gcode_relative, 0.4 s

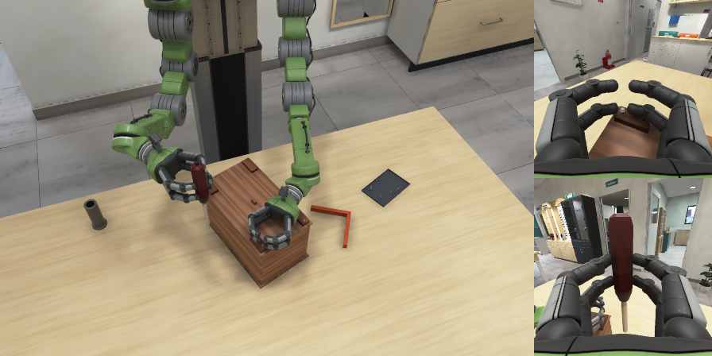R 679 -277 1196, 87 50 7, 50 -87 -3, 23, tips 18 -20 145, 18 19 145, -18 19 145, -18 -20 145. L 740 -153 982, 63 -77 -11, -77 -64 -1, 12, tips 18 14 131, 18 -14 130, -18 -14 131, -18 14 131. Base. Camera 1341 -361 1988, -61 23 -76, 34 94 0

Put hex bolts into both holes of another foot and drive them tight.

T1 G91 G1 X0.0 Y0.0 Z0.0 A0.0 B0.0 C0.0 S7.7
T2 G91 G1 X-9.1 Y15.3 Z23.4 A1.3 B0.9 C1.0 S11.8
